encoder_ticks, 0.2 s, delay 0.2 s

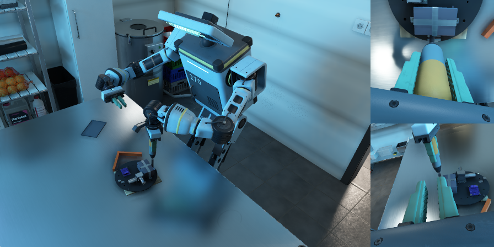R joints 63 40 -36 88 125 -68 110, 528 -137 255, 0 98 -19, 100 0 0, 15. L joints 95 29 -75 92 74 -96 -140, 531 136 170, 4 0 -100, -34 -94 -1, 34. Torso joints 448. Base. Camera 1127 1029 1113, -53 -60 -60, -77 64 5
2765,2502,1643,3049,3470,1272,3296,15,3131,2376,1200,3093,2888,953,454,34,448,0,0,2048

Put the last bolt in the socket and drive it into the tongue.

2765,2502,1643,3050,3470,1272,3296,15,3130,2379,1201,3099,2886,957,456,0,448,0,0,2048
